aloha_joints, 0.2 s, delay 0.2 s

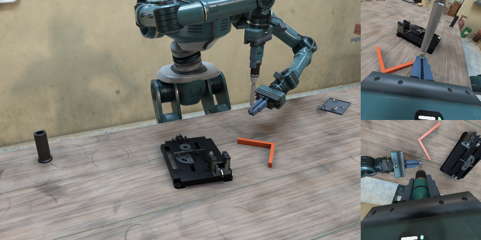R joints 97 8 -82 90 -83 99 53, 413 36 293, 0 0 -100, 50 -87 0, 30. L joints 32 51 -63 110 -73 25 -61, 409 46 107, 24 -90 -37, -97 -26 1, 4. Torso joints 396. Base. Camera 1364 -634 655, -82 34 -45, 38 92 0
[0.561, 0.892, -1.096, 1.918, -1.275, 0.440, -1.064, 0.03, 1.699, 0.147, -1.433, 1.579, -1.444, 1.726, 0.929, 0.27, 0.396, 0.000, 0.000, 0.000]

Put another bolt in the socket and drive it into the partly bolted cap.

[0.562, 0.893, -1.096, 1.921, -1.276, 0.440, -1.061, 0.00, 1.675, 0.151, -1.452, 1.599, -1.464, 1.704, 0.939, 0.00, 0.396, 0.000, 0.000, 0.000]
